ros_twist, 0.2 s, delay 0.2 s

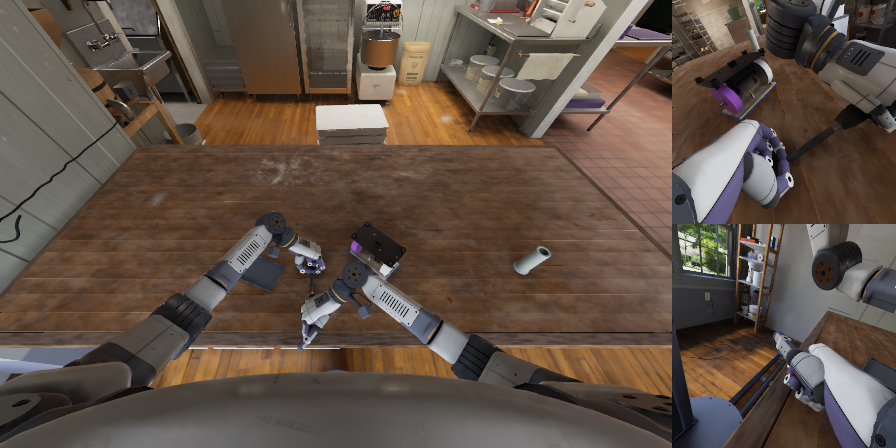R 261 65 7, -47 16 -87, -19 94 28, 0, tips 67 94 80, 22 39 73, 5 32 59, -11 30 56, -28 38 69. L 461 82 -5, -35 -3 -94, -9 100 0, 0, tips 18 -41 105, 20 -53 107, 6 -45 63, -10 -43 57, -22 -42 51. Base. Head 0 52. Camera 125 0 698, 61 0 -79, 0 -100 0

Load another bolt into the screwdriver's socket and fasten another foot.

right_twist: {linear: {x: 0.000, y: 0.000, z: 0.000}, angular: {x: 0.00, y: 0.00, z: 0.00}}
right_gripper: {position: 0.000}
right_thumb: {thumb_x: 0.000, thumb_y: 0.000, thumb_z: 0.000}
right_index: {index_x: 0.000, index_y: 0.000, index_z: 0.000}
right_middle: {middle_x: 0.000, middle_y: 0.000, middle_z: 0.000}
right_ring: {ring_x: 0.000, ring_y: 0.000, ring_z: 0.000}
right_little: {little_x: 0.000, little_y: 0.000, little_z: 0.000}
left_twist: {linear: {x: 0.000, y: 0.000, z: 0.000}, angular: {x: 0.00, y: 0.00, z: 0.00}}
left_gripper: {position: 0.000}
left_thumb: {thumb_x: -0.002, thumb_y: 0.005, thumb_z: 0.002}
left_index: {index_x: -0.004, index_y: -0.013, index_z: 0.005}
left_middle: {middle_x: 0.000, middle_y: 0.005, middle_z: 0.013}
left_ring: {ring_x: 0.000, ring_y: 0.003, ring_z: 0.006}
left_little: {little_x: -0.002, little_y: 0.003, little_z: 0.006}
cmd_vel: {linear: {x: 0.000, y: 0.000}, angular: {z: 0.00}}
head: {pan: 0.00, tilt: 0.00}
